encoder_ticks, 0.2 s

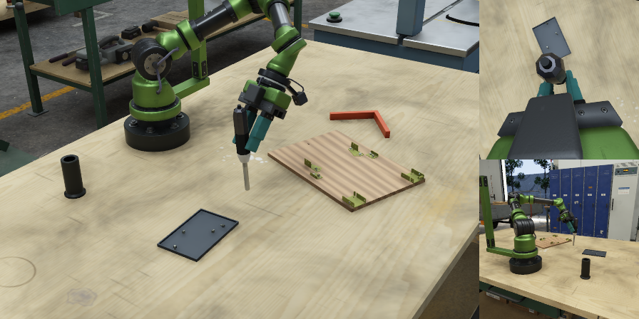R joints -56 64 -90 107 14 74 40, 377 -124 906, -10 -57 -82, -98 19 -1, 28. Camera 1064 -1059 1503, -53 70 -48, 80 59 -2
1406,2777,1021,3266,2209,2885,2508,28

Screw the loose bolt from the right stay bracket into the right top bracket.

1355,2783,1022,3247,2225,2894,2536,0
